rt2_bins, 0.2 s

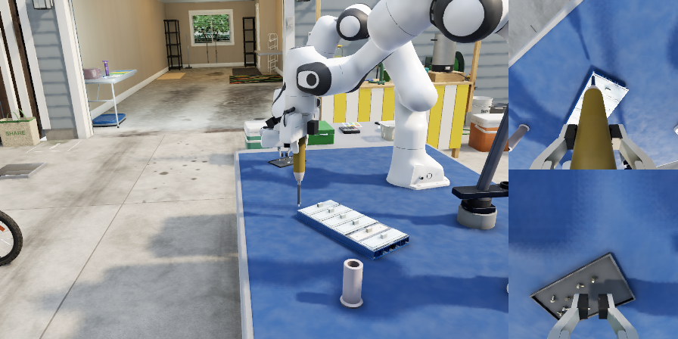R 493 -627 810, 0 5 -100, 100 -1 0, 11. L 515 -98 992, 0 0 -100, -55 -83 0, 35. Camera 710 1048 1322, -5 -94 -33, -100 6 -3

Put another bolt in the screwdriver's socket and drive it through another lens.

0 128 123 123 121 129 128 220 128 128 128 128 128 128 176
